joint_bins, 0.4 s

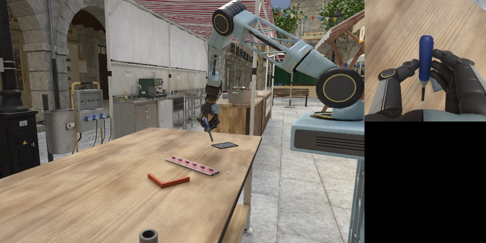R joints -1 52 -40 99 60 17 65, 758 -420 897, 31 -38 -87, -76 -65 1, 25, tips 0 -25 175, 30 23 178, 0 23 177, -30 23 177. Torso joints 513. Base. Camera 82 1012 1177, 51 -84 -16, -86 -52 0

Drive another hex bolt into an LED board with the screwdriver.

178 104 209 135 132 98 34 17 128 128 128 128 128 128 128 128 128 128 128 128 128 128 128 128
